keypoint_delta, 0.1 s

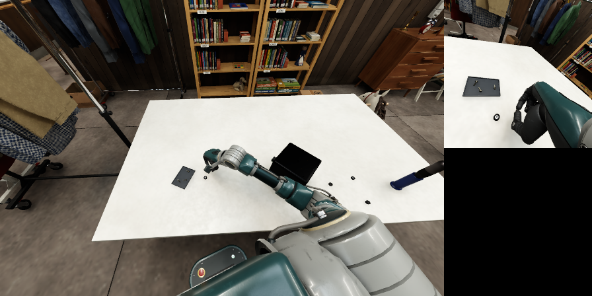R -65 629 371, -19 98 -5, -58 -8 81, 0, tips 17 37 106, 19 54 108, 7 44 69, -10 41 61, -21 40 55. Base. Head -22 52. Camera 714, 0 79 61, 100 0 0

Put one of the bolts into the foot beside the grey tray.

R499508506489494480485494477t500502499i500498499m500500500r500500500l500500499 B500500500 E500500
